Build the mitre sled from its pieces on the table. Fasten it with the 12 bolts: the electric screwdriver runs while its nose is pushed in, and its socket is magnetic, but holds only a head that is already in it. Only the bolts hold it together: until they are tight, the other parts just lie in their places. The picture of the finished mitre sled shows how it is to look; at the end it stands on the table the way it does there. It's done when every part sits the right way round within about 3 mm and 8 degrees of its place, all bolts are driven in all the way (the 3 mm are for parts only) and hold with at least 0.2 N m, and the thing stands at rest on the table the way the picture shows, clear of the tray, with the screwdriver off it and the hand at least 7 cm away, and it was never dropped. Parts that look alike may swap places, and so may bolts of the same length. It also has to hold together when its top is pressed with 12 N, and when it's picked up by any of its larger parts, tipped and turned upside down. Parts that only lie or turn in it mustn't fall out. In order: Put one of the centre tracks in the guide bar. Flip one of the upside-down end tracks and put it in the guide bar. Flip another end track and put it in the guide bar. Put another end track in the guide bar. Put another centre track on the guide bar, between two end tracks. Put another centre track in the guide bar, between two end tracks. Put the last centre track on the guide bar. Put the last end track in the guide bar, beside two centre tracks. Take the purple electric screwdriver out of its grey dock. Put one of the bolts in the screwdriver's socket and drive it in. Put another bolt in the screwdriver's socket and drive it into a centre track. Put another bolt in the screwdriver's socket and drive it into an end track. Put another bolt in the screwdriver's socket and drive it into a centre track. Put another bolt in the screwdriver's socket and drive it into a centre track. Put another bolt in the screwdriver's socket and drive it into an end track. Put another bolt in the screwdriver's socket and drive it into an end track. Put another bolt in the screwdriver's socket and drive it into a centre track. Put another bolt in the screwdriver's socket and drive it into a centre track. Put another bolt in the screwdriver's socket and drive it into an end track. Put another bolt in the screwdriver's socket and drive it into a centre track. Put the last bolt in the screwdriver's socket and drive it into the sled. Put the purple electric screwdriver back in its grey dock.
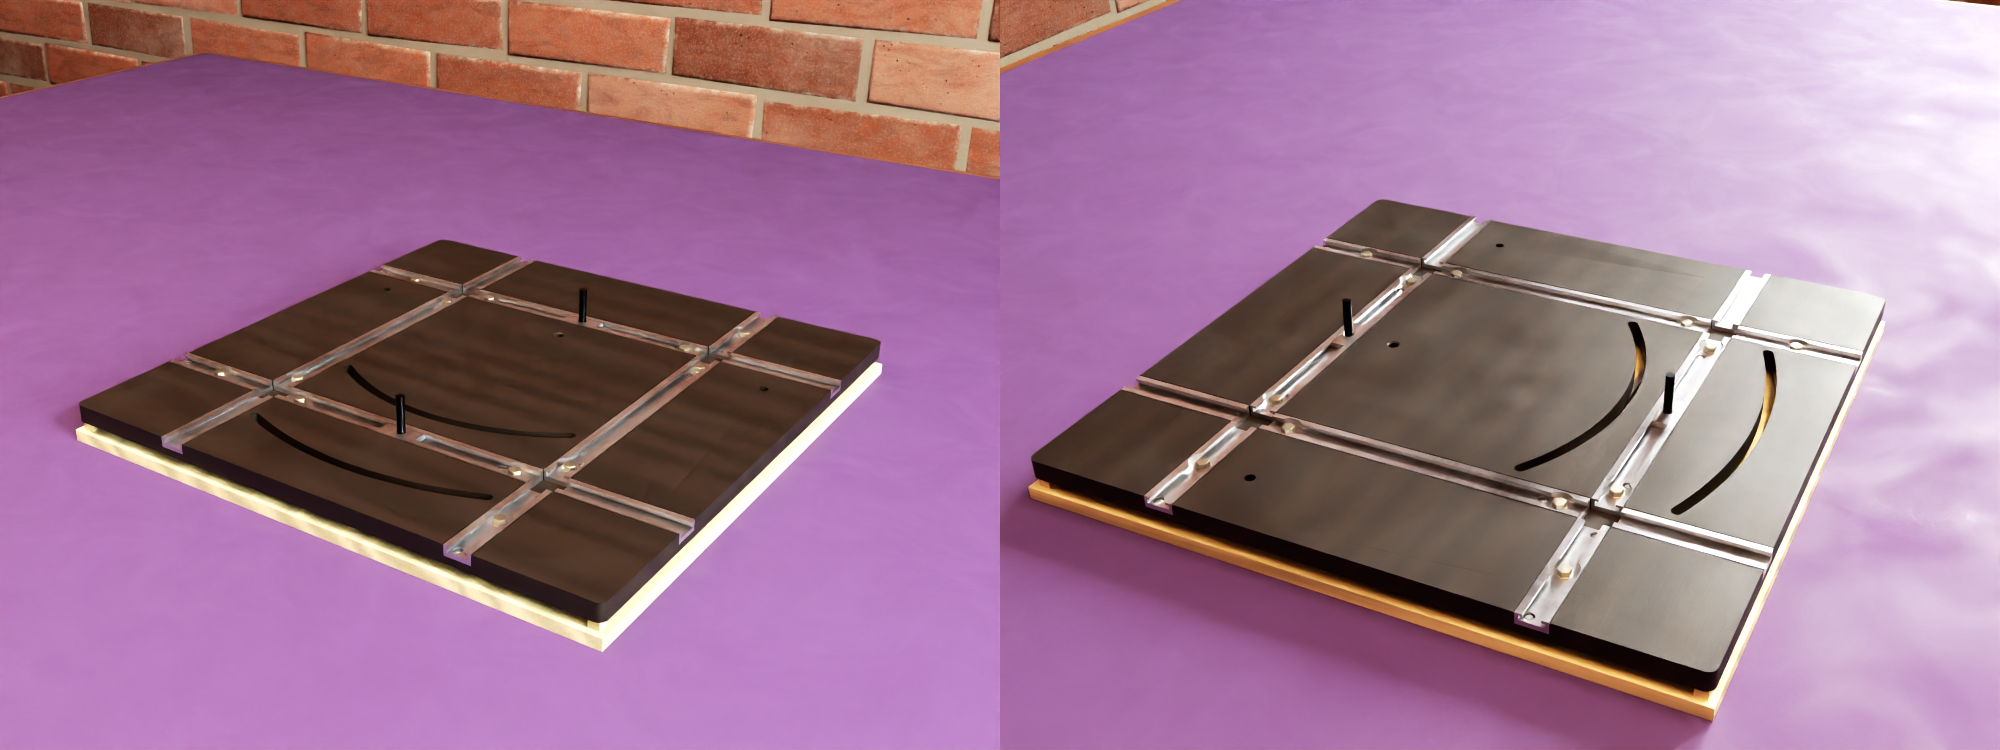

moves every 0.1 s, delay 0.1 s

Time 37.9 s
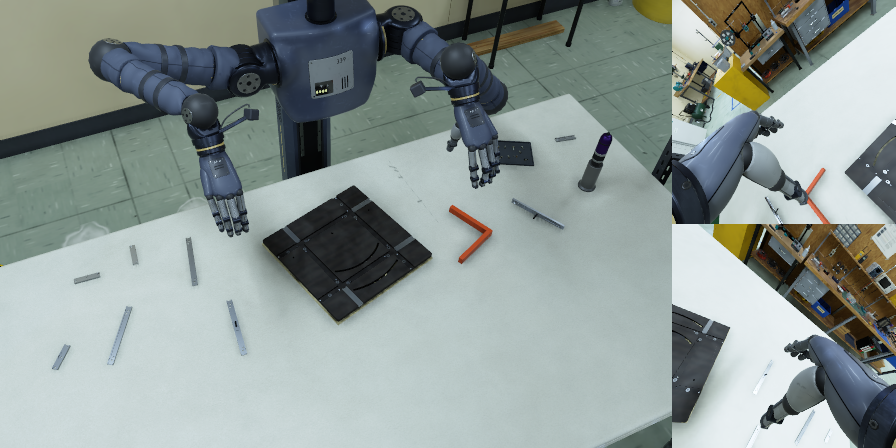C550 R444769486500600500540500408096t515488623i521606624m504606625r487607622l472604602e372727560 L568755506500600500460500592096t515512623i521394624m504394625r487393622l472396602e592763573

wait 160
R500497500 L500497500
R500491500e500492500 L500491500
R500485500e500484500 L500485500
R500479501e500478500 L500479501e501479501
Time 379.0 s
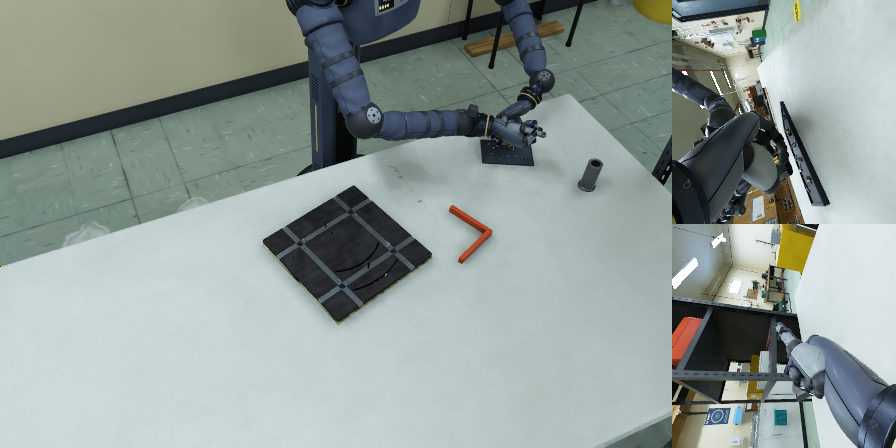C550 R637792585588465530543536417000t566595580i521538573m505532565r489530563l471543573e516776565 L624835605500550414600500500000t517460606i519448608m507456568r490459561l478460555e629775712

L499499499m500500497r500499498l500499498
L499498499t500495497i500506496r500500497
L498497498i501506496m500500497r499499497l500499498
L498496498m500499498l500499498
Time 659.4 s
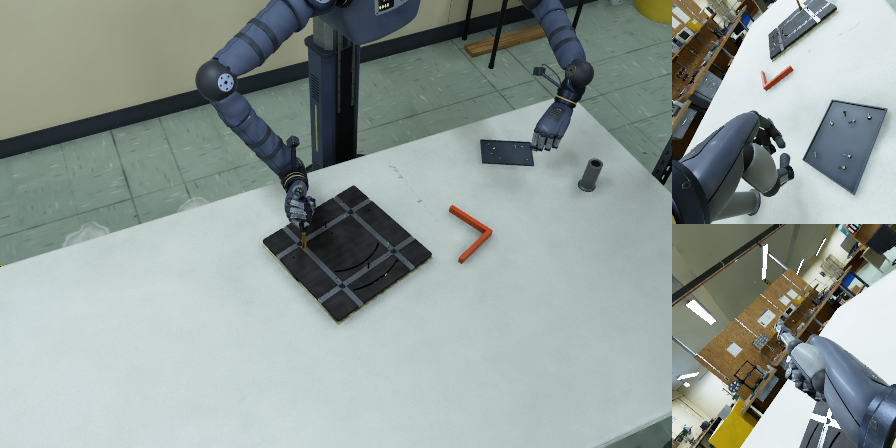C550 R491792503578488438437480425000t566595580i522534564m506530559r489526553l472540572e430740558 L641822591500600500561501579001t517465607i518441608m506456574r490460566l479461559e643760684

R500504501500500499500
hold
R499504500
hold
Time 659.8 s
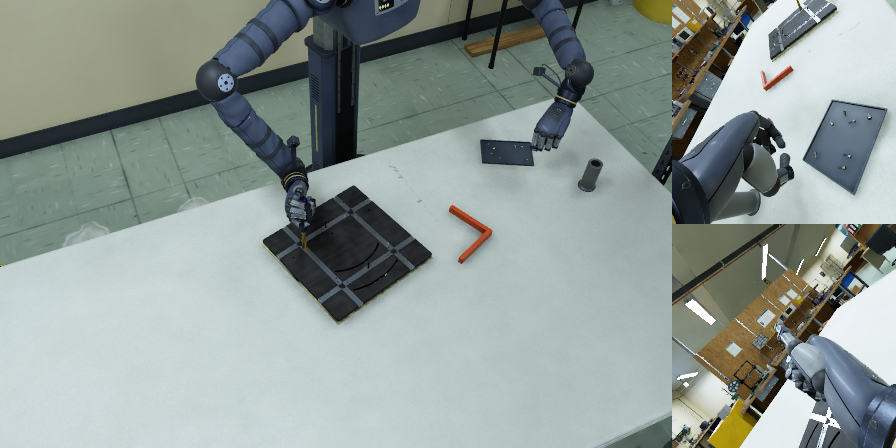C550 R491792503577488438437480425000t566595580i522534564m506530559r489526553l472540572e430740558 L641822591500600500561500579001t517465607i518441608m506456574r490460566l479461559e643760684

hold
R500505500
hold
hold
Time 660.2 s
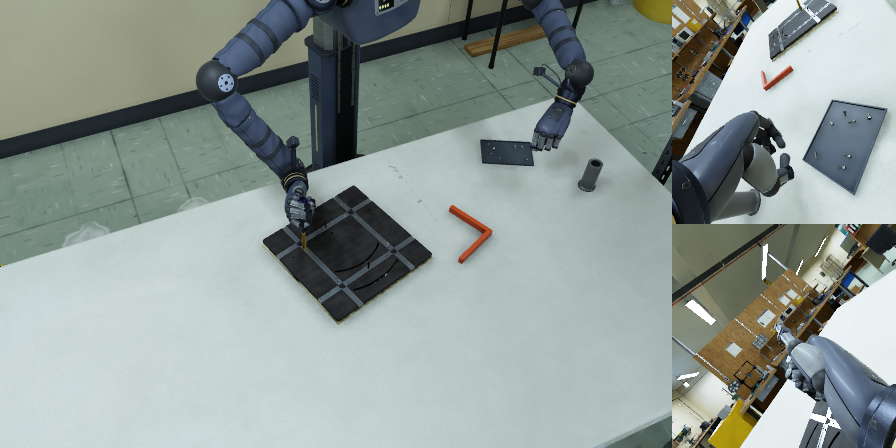C550 R491793503577488438437481425000t566595580i522534564m506530559r489526553l472540572e430741558 L641822591500600500561501579001t517465607i518441608m506456574r490460566l479461559e643760684

hold
hold
hold
R500504501
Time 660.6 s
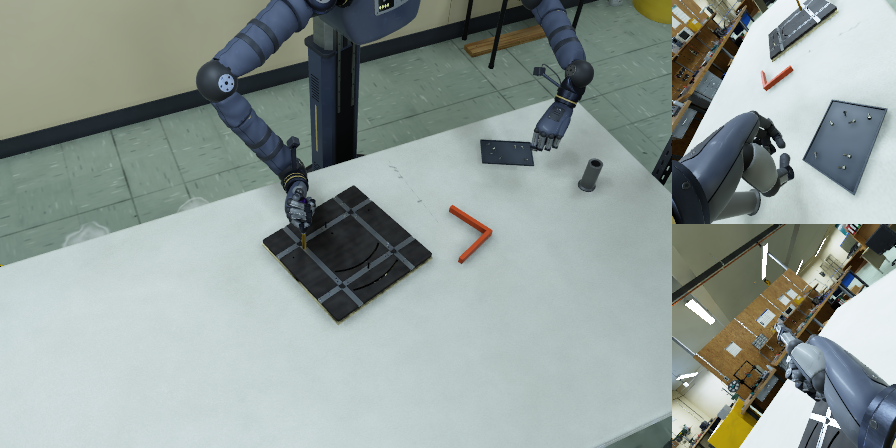C550 R491793503577488438437481425000t566595580i522534564m506530559r489526553l472540572e430741558 L641822591500600500561500579001t517465607i518441608m506456574r490460566l479461559e643760684

hold
hold
hold
hold
